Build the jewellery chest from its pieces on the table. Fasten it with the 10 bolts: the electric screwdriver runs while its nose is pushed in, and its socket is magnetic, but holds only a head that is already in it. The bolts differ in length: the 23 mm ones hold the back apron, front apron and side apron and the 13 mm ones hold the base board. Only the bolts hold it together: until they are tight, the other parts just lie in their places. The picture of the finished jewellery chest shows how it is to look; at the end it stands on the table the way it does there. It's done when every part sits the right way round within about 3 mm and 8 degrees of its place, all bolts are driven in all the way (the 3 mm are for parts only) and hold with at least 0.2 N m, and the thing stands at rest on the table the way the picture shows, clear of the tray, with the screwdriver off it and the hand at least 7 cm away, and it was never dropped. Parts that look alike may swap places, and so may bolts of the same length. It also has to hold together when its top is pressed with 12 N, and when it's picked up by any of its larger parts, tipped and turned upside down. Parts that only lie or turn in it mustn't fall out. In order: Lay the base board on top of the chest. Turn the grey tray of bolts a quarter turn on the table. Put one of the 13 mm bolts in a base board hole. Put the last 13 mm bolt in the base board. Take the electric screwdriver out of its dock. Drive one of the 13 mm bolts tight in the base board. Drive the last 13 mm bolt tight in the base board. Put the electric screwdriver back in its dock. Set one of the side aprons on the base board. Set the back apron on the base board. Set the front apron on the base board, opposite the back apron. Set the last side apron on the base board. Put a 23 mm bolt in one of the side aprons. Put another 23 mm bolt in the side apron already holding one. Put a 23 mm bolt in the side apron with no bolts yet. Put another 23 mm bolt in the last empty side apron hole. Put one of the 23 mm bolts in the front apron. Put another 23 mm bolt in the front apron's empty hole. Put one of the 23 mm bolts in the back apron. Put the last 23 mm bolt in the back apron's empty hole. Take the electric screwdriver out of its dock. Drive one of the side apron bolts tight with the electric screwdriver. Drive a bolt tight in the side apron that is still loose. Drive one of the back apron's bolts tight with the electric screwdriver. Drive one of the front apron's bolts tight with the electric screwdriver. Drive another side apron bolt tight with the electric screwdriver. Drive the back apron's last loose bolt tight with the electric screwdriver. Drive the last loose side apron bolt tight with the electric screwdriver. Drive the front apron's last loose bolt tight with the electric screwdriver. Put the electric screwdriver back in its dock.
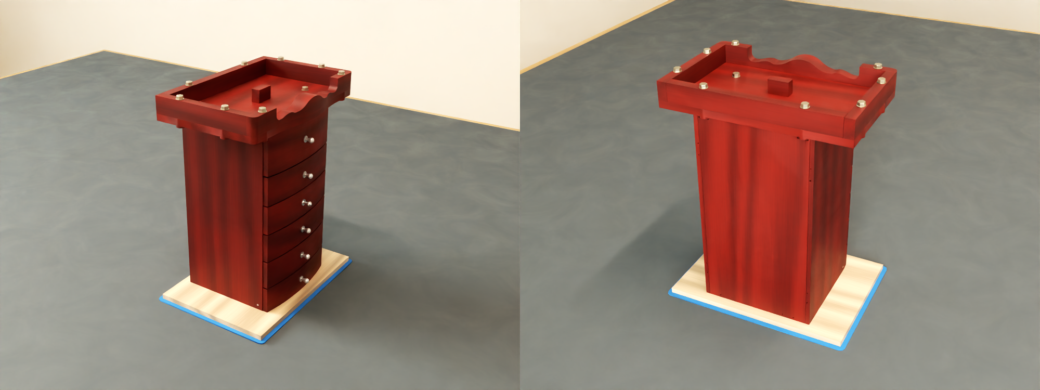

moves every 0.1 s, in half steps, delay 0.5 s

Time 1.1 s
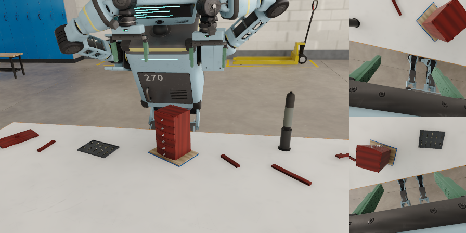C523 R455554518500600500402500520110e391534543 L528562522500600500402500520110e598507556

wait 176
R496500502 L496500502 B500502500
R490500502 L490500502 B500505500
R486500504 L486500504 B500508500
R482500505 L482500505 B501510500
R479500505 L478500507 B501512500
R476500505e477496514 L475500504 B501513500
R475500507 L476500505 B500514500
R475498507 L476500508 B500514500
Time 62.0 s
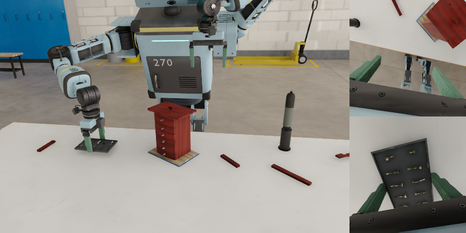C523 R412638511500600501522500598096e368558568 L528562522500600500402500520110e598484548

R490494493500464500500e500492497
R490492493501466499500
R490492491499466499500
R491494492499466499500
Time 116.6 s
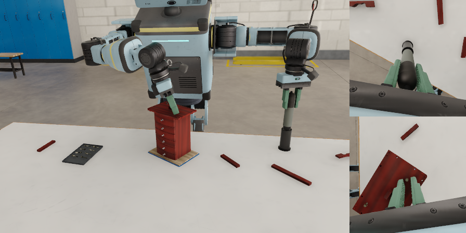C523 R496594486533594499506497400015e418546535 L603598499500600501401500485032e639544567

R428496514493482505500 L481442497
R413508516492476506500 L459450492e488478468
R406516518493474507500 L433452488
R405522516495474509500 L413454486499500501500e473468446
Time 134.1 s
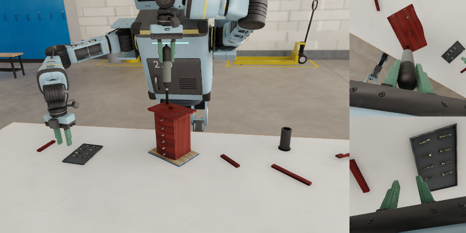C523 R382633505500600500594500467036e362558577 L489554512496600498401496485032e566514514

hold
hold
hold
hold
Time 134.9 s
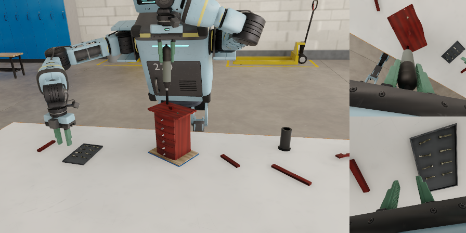C523 R382633505500600500594500467036e361560577 L489554512496600498401496485032e563528509

L508470500e516456515
L525468499e531458517
L548476495e555458523
L570492491e575466527
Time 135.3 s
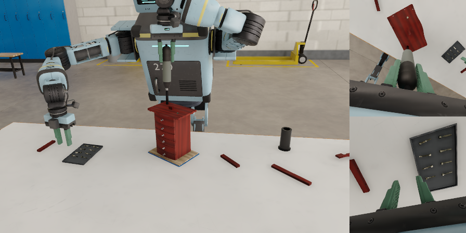C523 R382633505500600500594500467036e361560577 L489554512497600498401496485032e562528509

L587498490499500499500e588482528
L596502492
L597508494501500499500
L596508489e582524525
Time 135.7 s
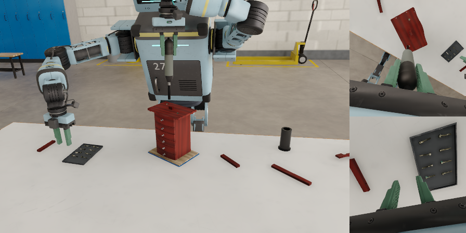C523 R382633505500600500594500467036e361559577 L492548511496600498401496485032e566518513

L596512487
L597516485501500499500
L600518485e577532540
L598518486
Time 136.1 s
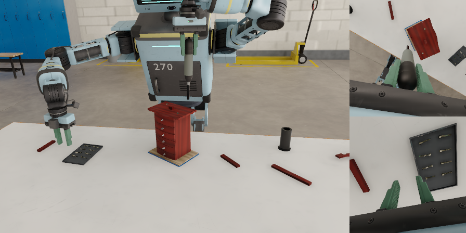C523 R382633505500600500594500467036e361560577 L512548509497600498401496485032e585515518

L600518488501500499500
L600520488
L597520491501500499500
L596518489e552526555
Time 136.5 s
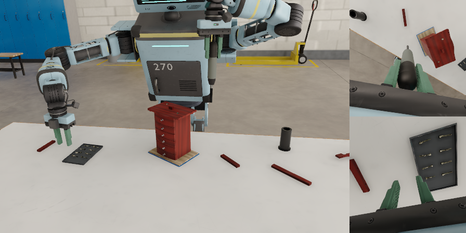C523 R382633505500600500594500467036e361560577 L534552507497600499401497485032e603522525

L597518488
L600520488
L603524488500500497500
L603524488
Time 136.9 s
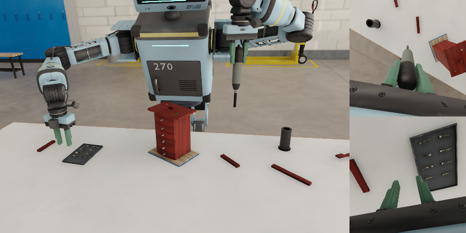C523 R382633505500600500594500467036e361559577 L556556504498600500401498485032e619530535

L596530489
L586534491501498499500
L566536492
L544536496
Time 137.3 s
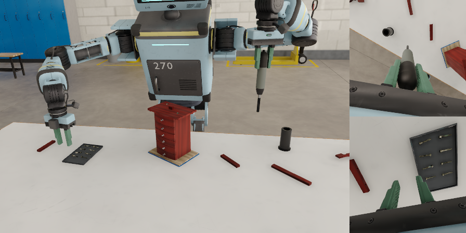C523 R382633505500600500594500467036e362559577 L578561501498600500401498485032e630537548

L520532499
L504524501
L499510501
hold
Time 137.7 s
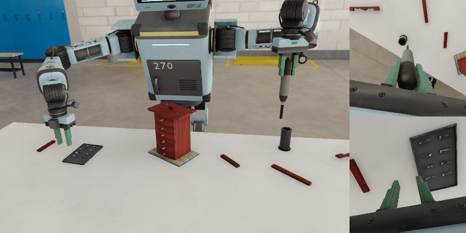C523 R382633505500600500594500467036e362559577 L599569500499600500401499485032e636542559

L500498500
hold
hold
hold
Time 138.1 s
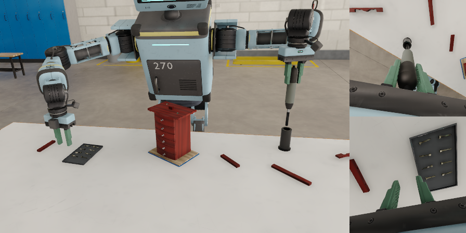C523 R382633505500600500594500467036e362559577 L603575499499600500401499485032e637544564

hold
L500504500500502500500
L503514500
L503522500
L500524500
L499530501
L499540501
L499548501
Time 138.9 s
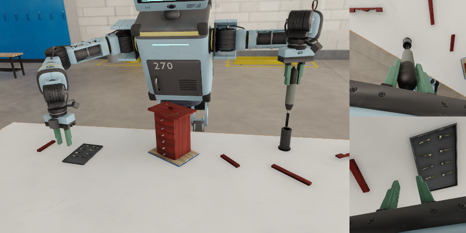C523 R382633505500600500594500467036e362559577 L603577499499600500401499485032e638544564

L500552500
L500544500
L500530500
L500518500
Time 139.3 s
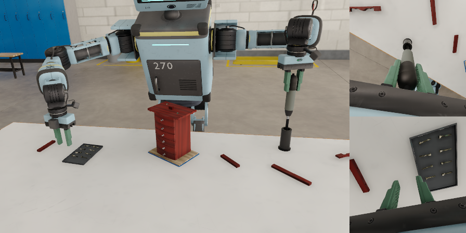C523 R382633505500600500594500467036e362559577 L603583499499600500401499485032e638545566

L500514503
L500514503
L501512501
L501508501
